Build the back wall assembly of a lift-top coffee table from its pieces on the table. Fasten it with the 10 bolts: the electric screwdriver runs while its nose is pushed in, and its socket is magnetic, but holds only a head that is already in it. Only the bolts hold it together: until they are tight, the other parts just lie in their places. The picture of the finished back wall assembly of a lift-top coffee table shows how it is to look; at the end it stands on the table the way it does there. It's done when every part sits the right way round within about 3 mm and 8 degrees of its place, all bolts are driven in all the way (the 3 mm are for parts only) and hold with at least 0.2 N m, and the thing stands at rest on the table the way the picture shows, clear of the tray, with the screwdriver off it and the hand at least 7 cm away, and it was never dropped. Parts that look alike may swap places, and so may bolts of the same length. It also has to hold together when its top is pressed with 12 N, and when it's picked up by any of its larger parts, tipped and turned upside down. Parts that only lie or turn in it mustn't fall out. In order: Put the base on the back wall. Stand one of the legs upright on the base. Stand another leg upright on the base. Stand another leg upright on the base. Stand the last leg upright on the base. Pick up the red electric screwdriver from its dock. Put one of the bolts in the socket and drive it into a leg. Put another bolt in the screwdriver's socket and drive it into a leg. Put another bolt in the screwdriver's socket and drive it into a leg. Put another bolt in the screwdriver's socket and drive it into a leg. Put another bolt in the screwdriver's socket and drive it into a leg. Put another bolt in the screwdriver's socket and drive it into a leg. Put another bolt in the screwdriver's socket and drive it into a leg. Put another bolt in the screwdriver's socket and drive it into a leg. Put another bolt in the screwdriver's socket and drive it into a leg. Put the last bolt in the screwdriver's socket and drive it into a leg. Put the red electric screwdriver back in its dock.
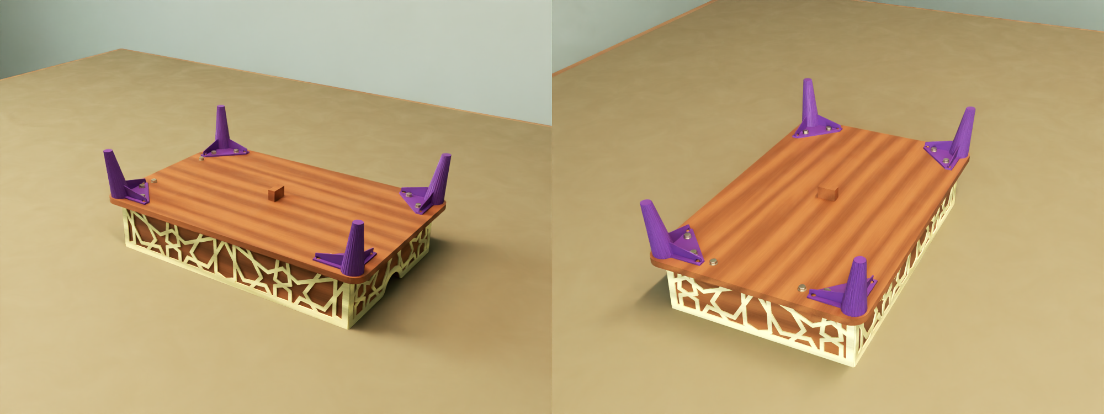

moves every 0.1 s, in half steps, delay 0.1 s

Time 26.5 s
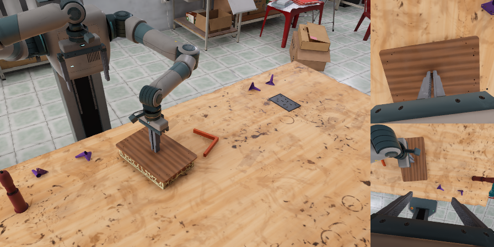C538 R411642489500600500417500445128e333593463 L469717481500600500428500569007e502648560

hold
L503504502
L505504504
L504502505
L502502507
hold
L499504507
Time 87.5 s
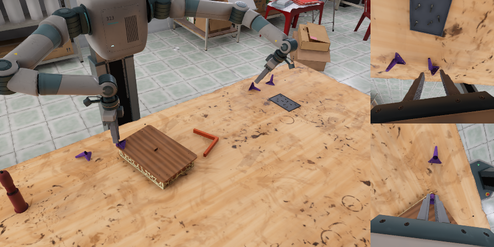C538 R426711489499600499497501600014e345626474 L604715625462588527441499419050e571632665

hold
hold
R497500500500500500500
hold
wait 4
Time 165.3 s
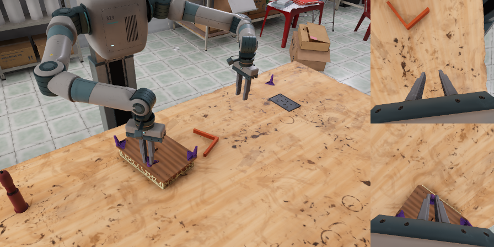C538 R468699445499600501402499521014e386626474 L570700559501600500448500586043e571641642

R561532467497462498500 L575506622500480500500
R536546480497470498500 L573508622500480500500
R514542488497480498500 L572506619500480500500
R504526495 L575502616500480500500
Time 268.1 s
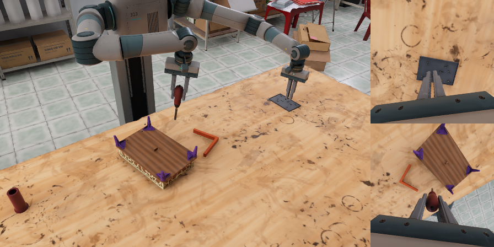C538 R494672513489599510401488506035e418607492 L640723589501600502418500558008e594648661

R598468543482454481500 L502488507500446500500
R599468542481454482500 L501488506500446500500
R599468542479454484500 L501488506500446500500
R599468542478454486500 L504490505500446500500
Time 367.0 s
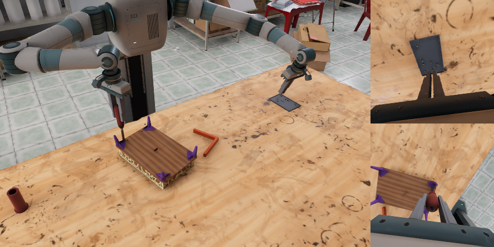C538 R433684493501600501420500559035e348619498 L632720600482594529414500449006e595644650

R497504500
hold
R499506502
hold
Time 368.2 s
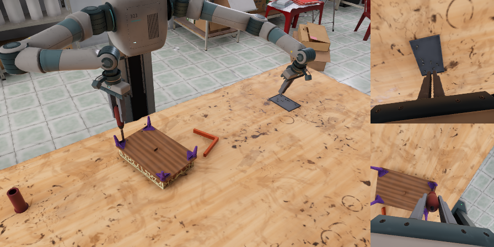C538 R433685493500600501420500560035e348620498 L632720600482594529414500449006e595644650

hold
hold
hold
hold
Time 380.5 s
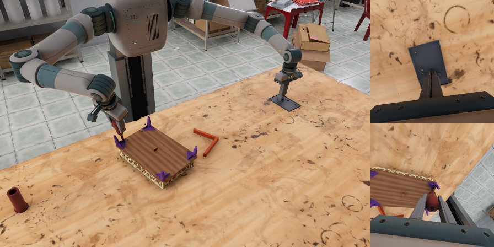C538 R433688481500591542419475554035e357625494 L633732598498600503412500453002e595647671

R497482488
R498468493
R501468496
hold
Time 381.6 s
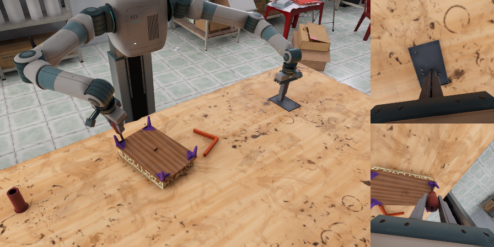C538 R433684478499589546420472552035e362625493 L633732598498600503412500453002e595647671

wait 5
R500496503 L499494502
R517494511498494496500 L500472500
R537490521493488492500 L497448498
R566486536489480489500e532492492 L482436484495508506500
R586482549484474485500 L462440471490516513500
R601480558481470482500 L443458456484526521500
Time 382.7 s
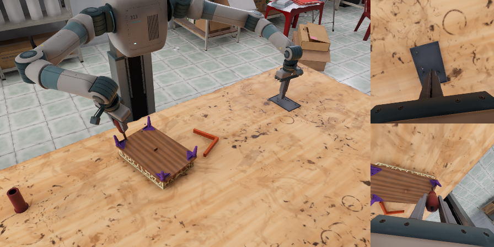C538 R438684480500590544416475549035e364625492 L633726598498600502411499454002e595645672

R612482564479468481500 L432476447480532525500
R618480566479466481500 L426488442476536527500
R621480566479464481500e584488487 L427492441472536526500
R618478566478464483500 L426494442470536525500e497520485
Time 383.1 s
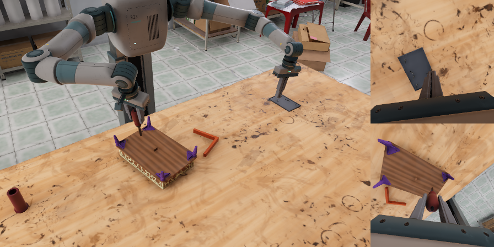C538 R454681489501594534408488537035e372624490 L624721590487599495406486468002e596645671

R617480565478462483500e594484489 L426492442469536524500
R617480565478462486500 L424496441469536524500
R619478565478462486500 L423492440466536524500
R621480563477462487500 L424490438464534523500
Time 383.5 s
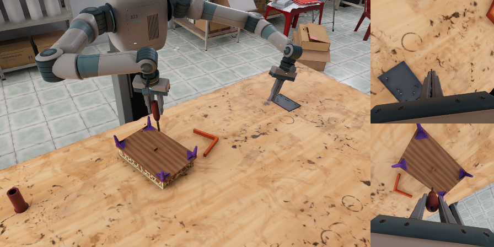C538 R472679498504597523402499519035e385621488 L613721582472595484405470489002e595648669

R621480563477462487500 L424490441466532521500
R619480565476462489500 L425490440464532520500
R618478563477462490500 L425488440462532519500
R619476565476462492500e630470525 L427488441460530519500
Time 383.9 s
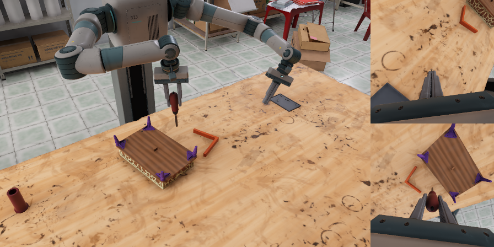C538 R491676507506599512400506498035e403619489 L602720572458587474409460512002e594652667

R619476565475462493500 L429488442458530518500
R618476566475462493500 L427488444458528515500
R617476568474462495500 L427488444458528515500
R617474565475462496500 L427486441456526514500
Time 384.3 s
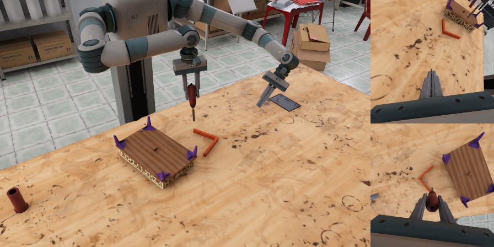C538 R510673517508600501403508478035e423614493 L592719563445576465417456535002e592658664

R615476564475462496500 L427486441456524514500
R609484559477464497500 L427484441453524514500
R597496555477466497500 L426484442452522513500
R571520542480472500500 L424484444452520513500
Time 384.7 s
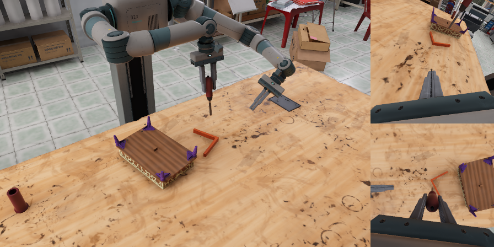C538 R528670526510599490409505458035e442609501 L581717554435562457426461555002e589665661

R546536528483476499500 L426486445451518510500
R522534514 L426484445451518510500
R508522506 L426484445451516510500
L427484444451514510500
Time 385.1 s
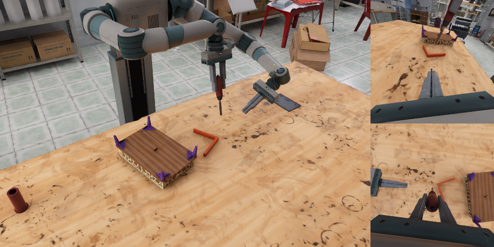C538 R537674532512598482416500446035e452610507 L570715546426546451435473571002e585673657

L427484444450512509500
L430488446450510509500
L432494450455508508500
R497496500498500499500 L434506451468506505500
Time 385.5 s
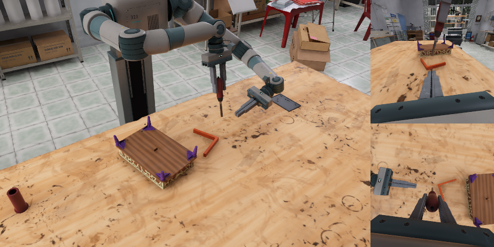C538 R538676532512598481417500445035e452611508 L560713537421529447442490581002e579682651

L436516453
L437522457
L444526461
L458520473
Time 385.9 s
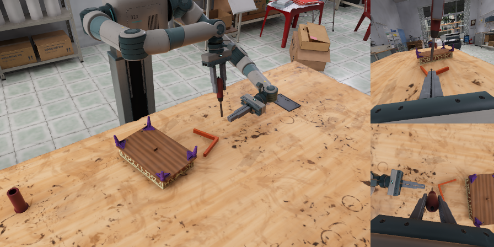C538 R538676532512597481417500445035e453611508 L550715530418519445444500583002e573688645

hold
hold
hold
hold
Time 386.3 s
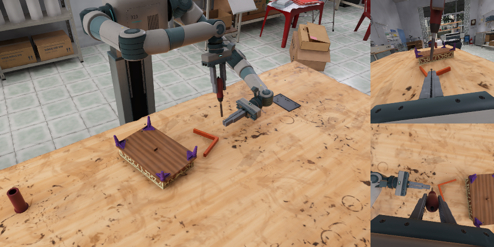C538 R538676532512597481417500445035e453611508 L545718526418519445444500583002e571690642

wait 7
R500502503
R511514506502500501500
R517526508
R517532508
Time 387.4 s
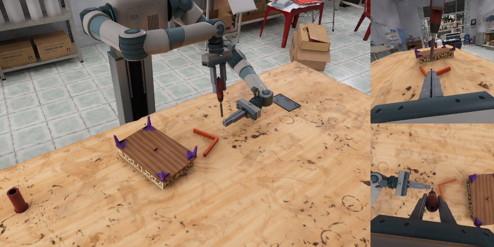C538 R538676532512597481417500445035e453611508 L545718526419519445444500583002e571690642

R511528506
R505518504
L496496502
hold
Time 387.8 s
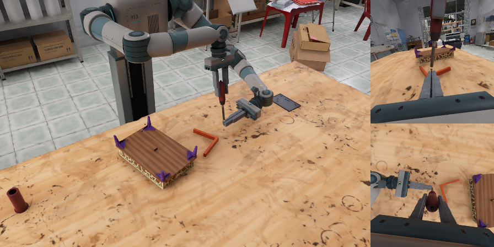C538 R541681533512598482417499445035e455614509 L546718526419519445444500583002e571690642

hold
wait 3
R496498502
R496500502
R496502502
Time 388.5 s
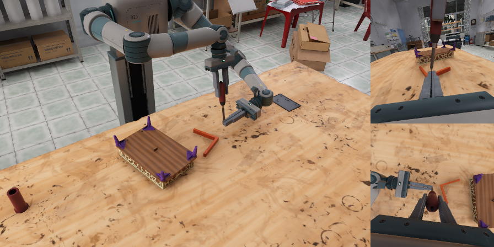C538 R541682533512598482417500445035e456614509 L545718526419519445444500583002e571690642

R499504502
R499504502
R499504502
R497496500
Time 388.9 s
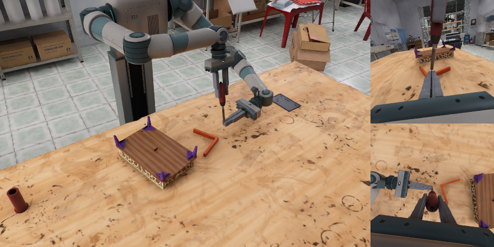C538 R541683533512598482417500445035e456615509 L545718526419519445444500583002e571690642

hold
hold
hold
hold
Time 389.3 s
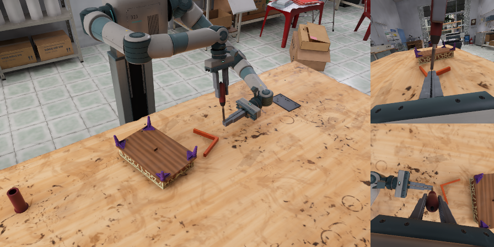C538 R541683533512598482417500445035e456615509 L545718526419519445444500583002e571690642

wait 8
R497498500
R498498499
R500498497502500501500
R501496496503500502500
R505496491508500506500
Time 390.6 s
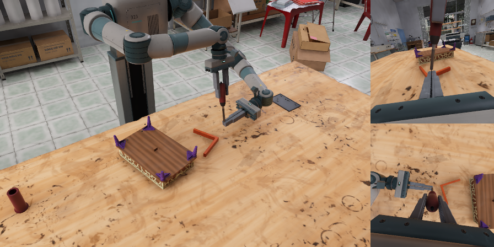C538 R541683533511598482417500445035e456615510 L545718526419519445444500583002e571690642

R511496483515500509500
R515494474523500516500
R519496469529500518500
R519496469529504518500
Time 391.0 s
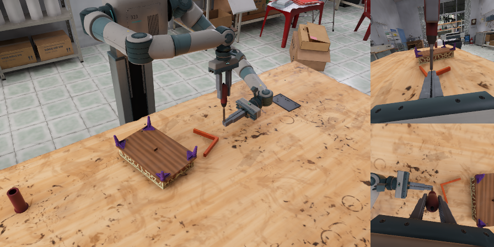C538 R543682530505599491417499445035e458616511 L545718526419519445444500583002e571690643

R512498479521518512500
R505496491511532506500
R498496499504546501500
R497496500500552500500
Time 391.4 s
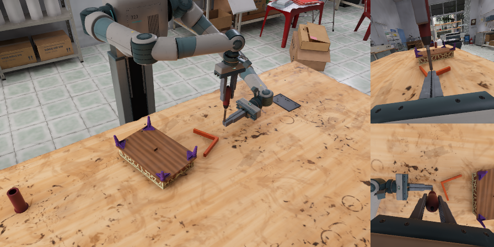C538 R546682527498600502412499453035e462617514 L545718526419519445444500583002e571690642

R497496500500554500500
R497498500500554500500
R497498500500556500500
R497498500500556500500
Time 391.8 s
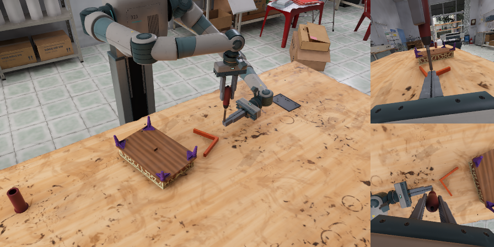C538 R546682527499600502402499479035e462617514 L545718526418519445444500583002e571690642

R497496500500556500500
R497496500500556500500
R497496500500554500500
R497498500500554500500
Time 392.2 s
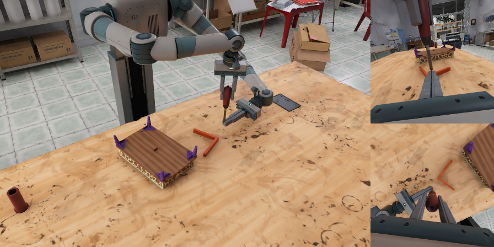C538 R546682526499600502400499508035e461617514 L545718526418519445444500583001e571690642

R497498500500554500500
R496498502498556499500
R496498502498556499500
R496496502498556499500
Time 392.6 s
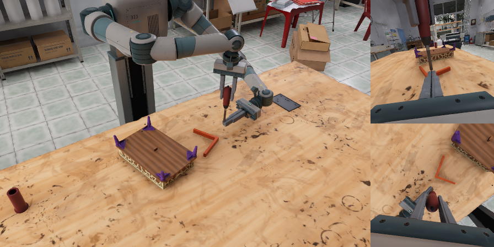C538 R546682526500600502407499536035e461617514 L545718526419519445444500583001e571690642

R496496502500554500500
R497496500500550500500
R497496500500536500500
R497496500500522500500
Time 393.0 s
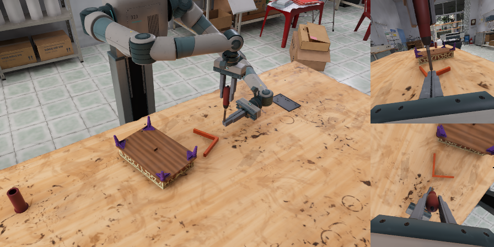C538 R546682527501600502421499561035e460617513 L545718526418519445444500583002e571690642

hold
hold
hold
hold
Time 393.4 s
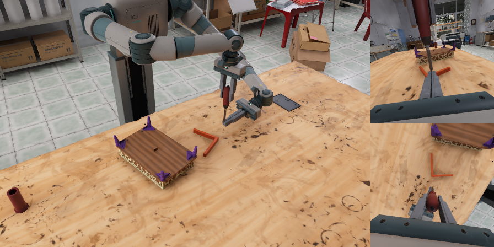C538 R546682526501600502425499566035e460617513 L545718526418519445444500583001e571690642

hold
hold
hold
hold
hold
R496494502
R496492502
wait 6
L497500500500500500514
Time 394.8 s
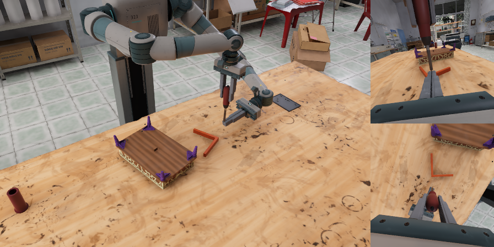C538 R546682526501600502425499566035e460617513 L545718526418519445444500583001e571690642

L497500500501500498506
hold
hold
hold
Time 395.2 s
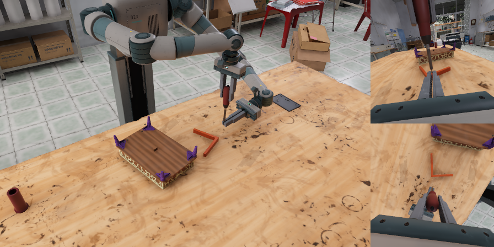C538 R546682527501600502425499566035e460617513 L545718526418519445444500583004e571690642

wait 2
R497492500
R497482500
R497474500
R499470502
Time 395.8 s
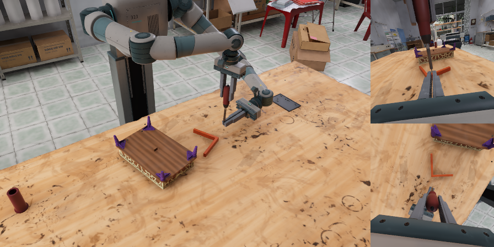C538 R546681526501600502425499566035e460616513 L545718526419520445444500583004e571690642

R496468502 L499498504
R497468500 L507498508
R497472500 L513498513
L521498516
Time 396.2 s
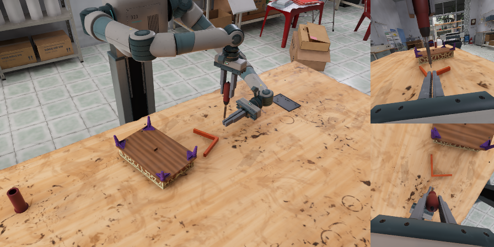C538 R546677526501600502425499566035e461614513 L546718527419520445444500583004e571690642

L519498515
R496494502
hold
hold
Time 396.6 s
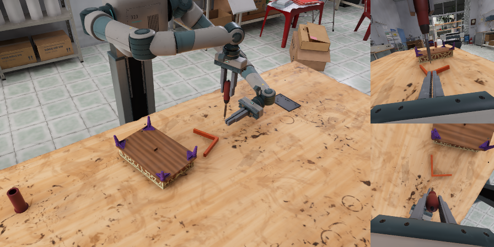C538 R546675527501600502425499566035e461613514 L549718529419520445444500583004e572690644

hold
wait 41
R493484499 L507490508
R485462496 L521476522503500500500
R464450487 L540470536511500496500
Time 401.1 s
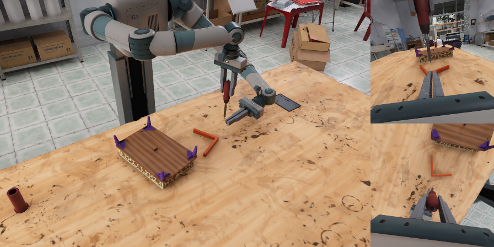C538 R545675526501600502425499566035e460613513 L549718529419520445444500583004e572689644

R432452477500498500500 L555472553524498488500
R401466464 L565482563535498481500
R381484458501496498500 L570492570543496477500
R372494454 L573500572546496477500
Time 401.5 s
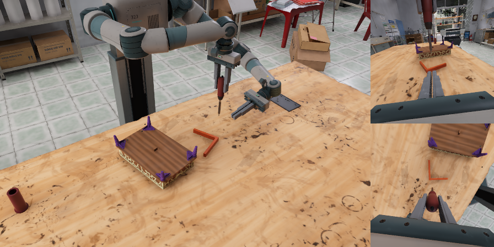C538 R536669523501600501424500565035e454609508 L558714536420530448443493582004e577684649

R369498454 L576502574547496476500
R370498455502496501500 L577502577547494476500
R371498458 L578502578547494476500
R371498458 L578500578545492474500
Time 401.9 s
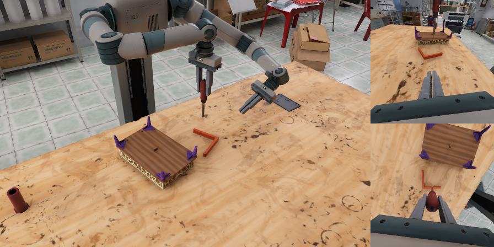C538 R517669516502600502423500564035e435610498 L569715547427552456440481577004e585673655

R369500457 L577498577546492473500
R367500455500498503500 L578498576546490473500
R367502455499496502500 L575496576545488472500
R369502457 L577496577545488472500
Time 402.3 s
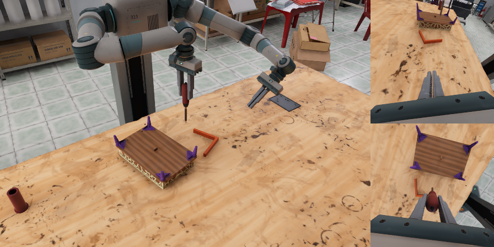C538 R498669509501600502422500563035e416611491 L581715559437570467433472569004e590663659

R370504455500496500500 L576496579543488470500
R370504455 L578496578543486470504
R370506455 L580496580542486469500
R371504458502498501500e374508503 L579494581542486469500
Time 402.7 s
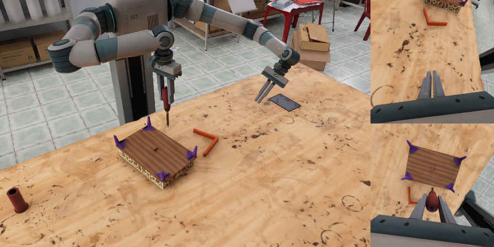C538 R479670502502600502421500562035e397613489 L593715570450584481424468557007e593655662

R371504458 L577492580540486468500
R371504458502496501500 L580490580539484467500
R369504457 L580490580540484465500
R369502457500496500500 L580490580538484464500
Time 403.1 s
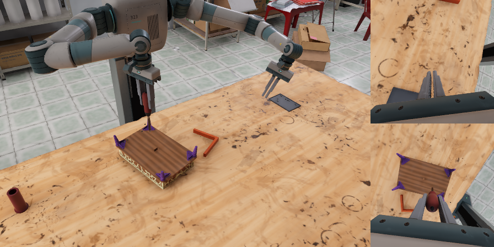C538 R460671496501600502420500561035e377615489 L605714582465594496415471544007e595649664

R366500457 L578490578538484464500
R375506462499498502500e389506535 L580490580537482463500
R393518468499498502500 L580490580534482463500e504476498
R423534476e436514524 L578500576534482463500
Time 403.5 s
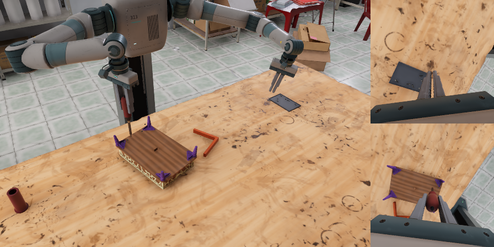C538 R440672489502600502420500559035e357616494 L618713594483598513407480531007e596645664

R457548484 L574514568531484463500
R479550491 L558532555529486466500
L541544539523488470500
R496514499 L523538523518492476500
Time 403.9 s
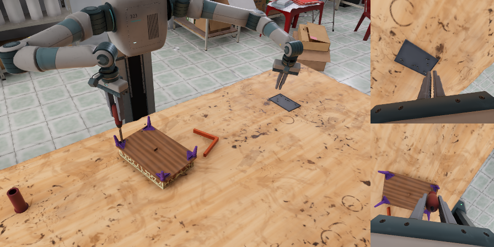C538 R433679486501600502419499559035e349619497 L628716604499596528402493521007e596642664

L510526513
hold
L499502504
R499498502
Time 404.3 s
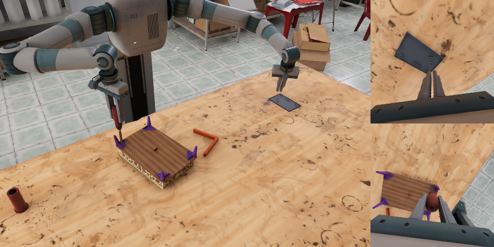C538 R433680486501600502419500559035e348620498 L631720606506594534402499518007e596644662

hold
hold
hold
R499496502
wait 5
R499500502
R500504500
R502508501
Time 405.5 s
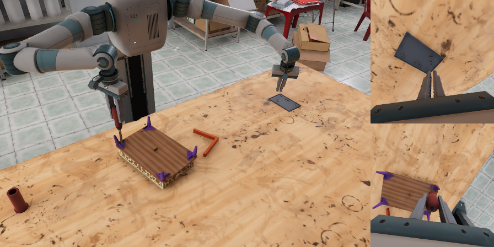C538 R433680486501600502419500559035e348620497 L631720606506594534402500518007e596644662

R502508501
R502508501
R499508502
R499506502
